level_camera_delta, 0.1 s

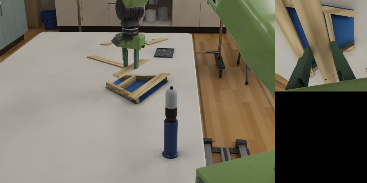R -36 528 1485, 0 100 0, -87 0 49, 38. Base. Camera 1381, -1 39 92, 100 2 0

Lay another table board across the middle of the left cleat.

R499499499500500500494 B508497496
